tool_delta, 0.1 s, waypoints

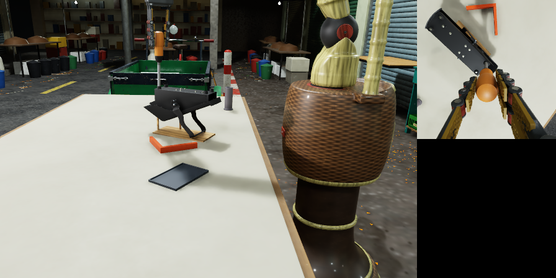R -178 54 1281, -4 100 2, -92 -4 -38, 36. Base. Camera 400, 0 31 95, 100 -1 0

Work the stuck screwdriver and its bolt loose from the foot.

R505493516503502500484 B500499500
